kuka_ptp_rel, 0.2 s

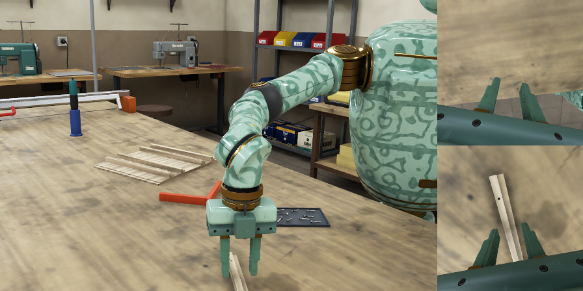R joints 87 47 -72 48 -134 103 135, 618 -486 32, 0 0 -100, -20 98 0, 37. L joints 109 15 -104 69 -110 97 -47, 610 87 97, 0 0 -100, -94 -33 0, 34. Torso joints 213. Base. Camera 1313 -478 439, -96 -7 -26, -7 100 2

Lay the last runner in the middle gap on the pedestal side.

R: PTP_REL {A1 -0.92, A2 -1.04, A3 0.27, A4 -1.85, A5 0.36, A6 -1.22, A7 -0.14}
